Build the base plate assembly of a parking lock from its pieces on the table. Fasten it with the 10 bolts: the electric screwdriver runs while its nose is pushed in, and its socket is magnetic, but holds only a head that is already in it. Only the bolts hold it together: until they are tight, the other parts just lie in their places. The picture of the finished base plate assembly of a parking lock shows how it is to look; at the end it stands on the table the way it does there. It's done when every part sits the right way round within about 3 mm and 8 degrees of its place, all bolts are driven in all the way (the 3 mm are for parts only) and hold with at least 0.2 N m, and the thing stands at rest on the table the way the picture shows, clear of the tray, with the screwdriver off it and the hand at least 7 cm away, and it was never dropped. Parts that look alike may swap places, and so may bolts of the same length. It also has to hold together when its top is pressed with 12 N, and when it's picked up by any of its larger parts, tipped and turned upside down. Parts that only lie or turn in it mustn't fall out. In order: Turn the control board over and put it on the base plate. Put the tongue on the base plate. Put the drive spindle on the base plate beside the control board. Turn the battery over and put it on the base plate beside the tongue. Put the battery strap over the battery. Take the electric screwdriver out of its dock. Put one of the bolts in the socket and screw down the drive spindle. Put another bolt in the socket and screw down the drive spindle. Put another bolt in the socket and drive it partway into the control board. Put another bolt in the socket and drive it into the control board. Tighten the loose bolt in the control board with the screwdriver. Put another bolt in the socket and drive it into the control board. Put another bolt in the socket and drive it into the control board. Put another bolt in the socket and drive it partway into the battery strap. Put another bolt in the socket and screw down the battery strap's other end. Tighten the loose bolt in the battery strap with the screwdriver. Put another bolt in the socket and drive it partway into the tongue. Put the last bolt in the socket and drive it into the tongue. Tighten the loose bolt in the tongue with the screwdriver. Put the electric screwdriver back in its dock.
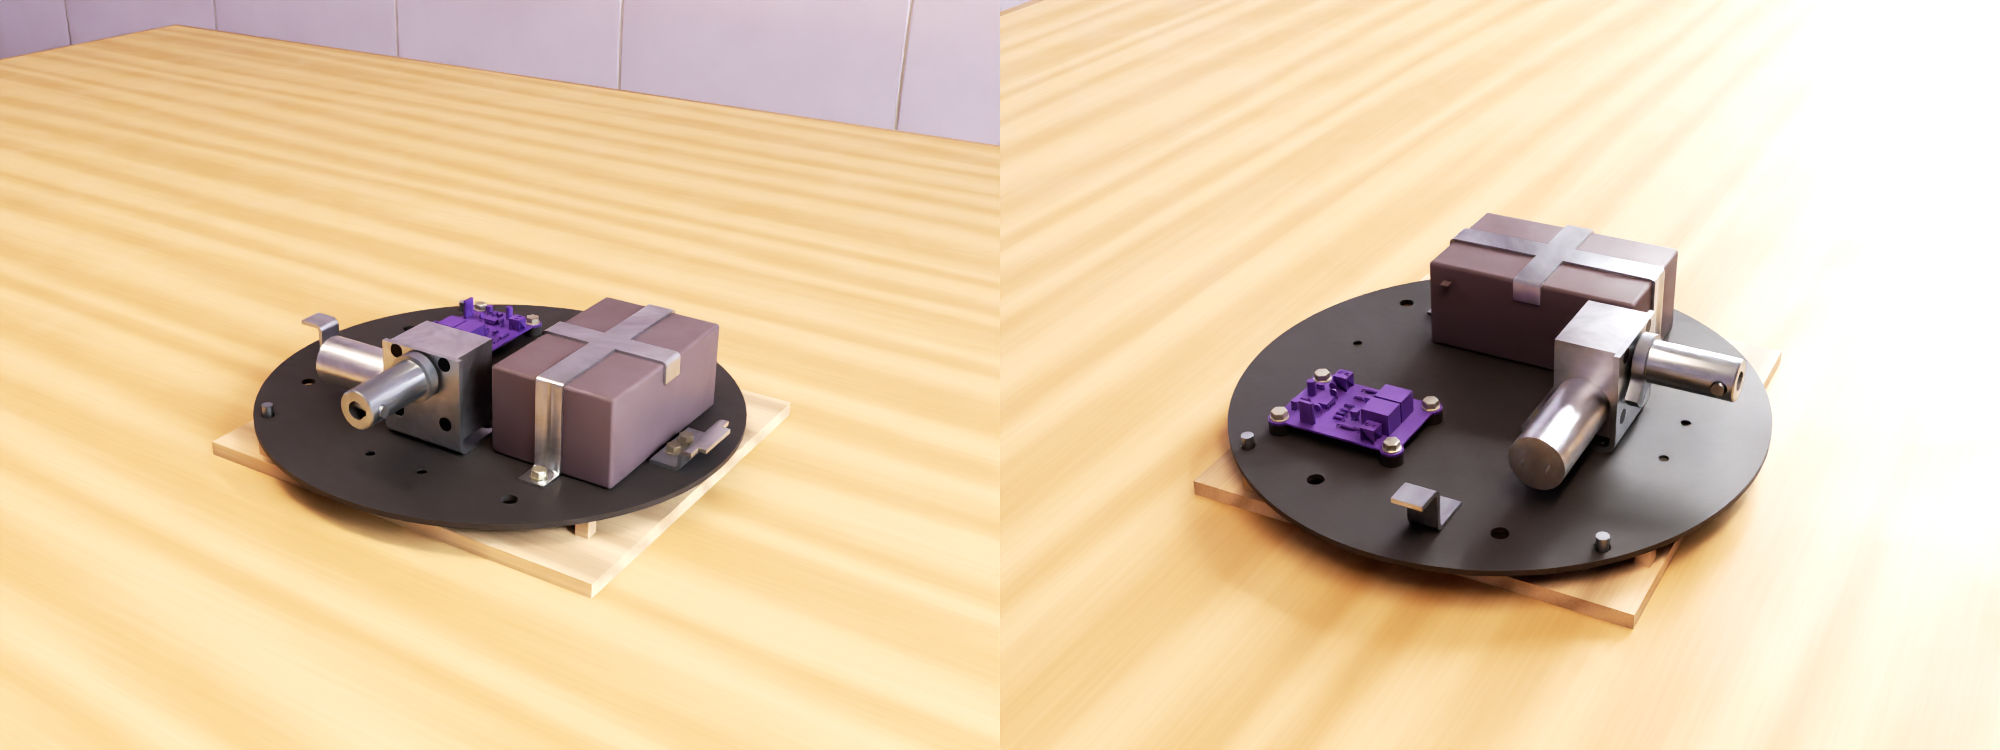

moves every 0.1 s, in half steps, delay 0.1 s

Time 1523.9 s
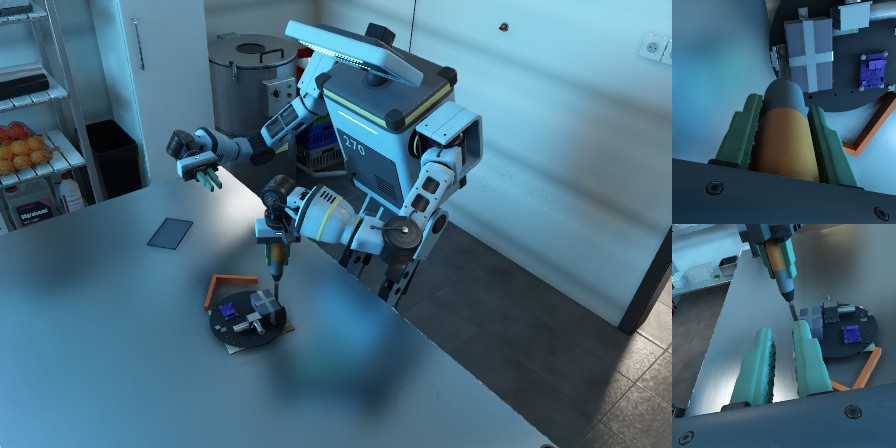C536 R427710571563519425423500436016e445727662 L475730516497600497402496483034e550692497

L500460500e496470495
L500470500
L500482500e499480496
L500492500
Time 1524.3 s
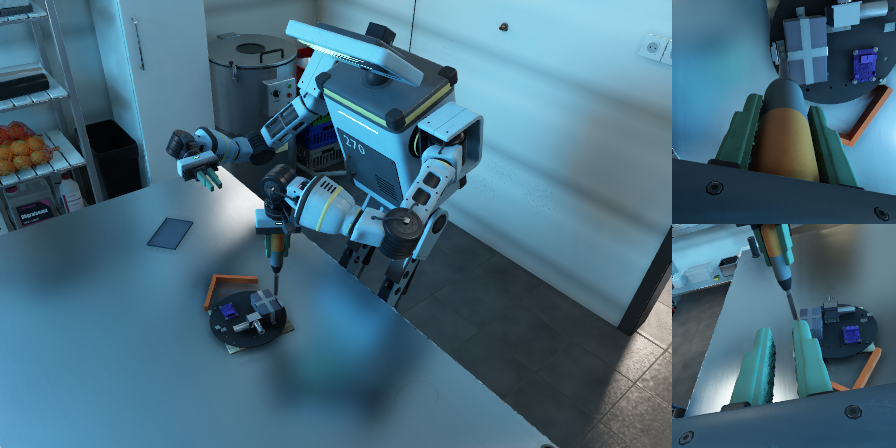C536 R427710571563519424423500436016e445727662 L475723516497600497402496483034e549686496

hold
hold
hold
hold
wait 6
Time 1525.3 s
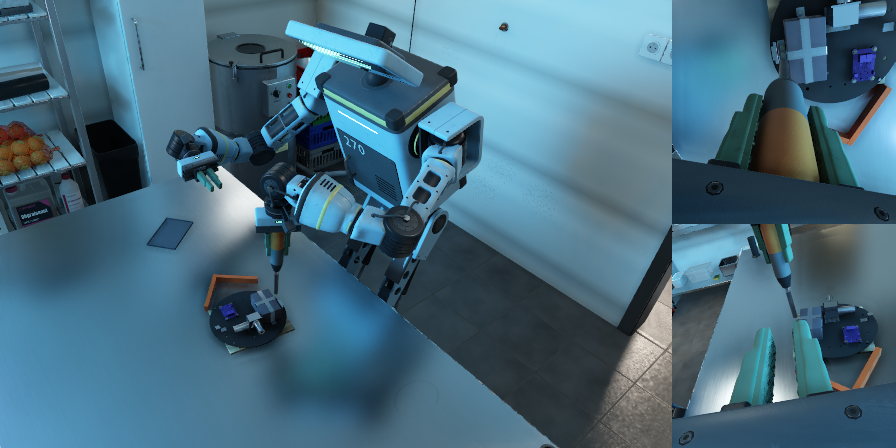C536 R427710571563519425423500436016e445727662 L475722516497600497402496483034e549684495

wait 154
L500496500
L500488500
L501476502e499476496
L501454502e501452492
L503434500e501432492
